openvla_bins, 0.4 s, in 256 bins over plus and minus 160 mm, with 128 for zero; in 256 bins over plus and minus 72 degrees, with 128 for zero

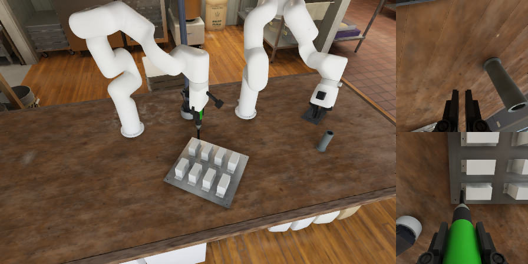R 2 -83 984, 0 70 71, -42 65 -63, 34. L 602 -90 1124, -16 91 40, 65 40 -65, 8. Camera 1624, 0 -70 -71

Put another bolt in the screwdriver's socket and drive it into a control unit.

128 128 128 128 128 128 0 162 101 161 135 82 90 26
